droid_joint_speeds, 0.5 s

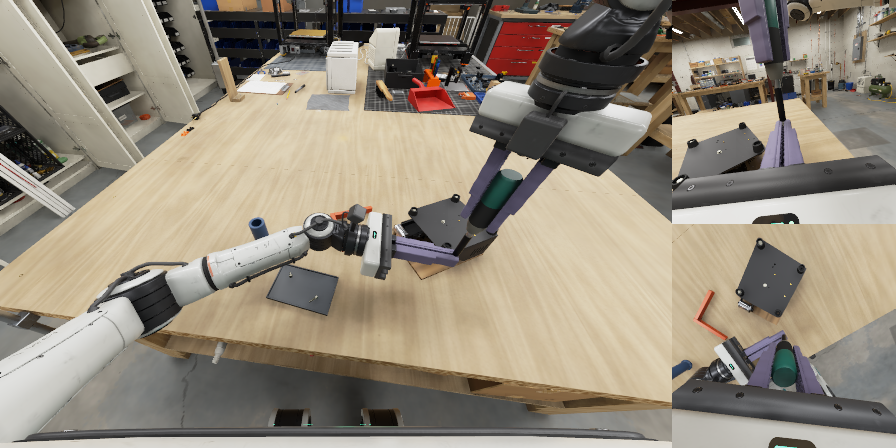R joints 110 52 -85 113 -70 105 111, 388 -226 253, 0 0 -100, -74 -67 0, 30. L joints 50 13 -73 83 -49 37 -82, 390 -220 134, -18 -98 -9, -98 18 0, 3. Torso joints 294. Base. Head 0 48. Camera 149 0 501, 67 0 -74, 0 -100 0

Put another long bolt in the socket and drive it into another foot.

[0.01, 0.01, 0.01, 0.00, 0.01, 0.01, -0.01, 1.00, -0.01, 0.05, 0.02, 0.03, 0.01, 0.03, -0.01, 0.89, 0.000, 0.000, 0.000, 0.000, 0.00, 0.00]
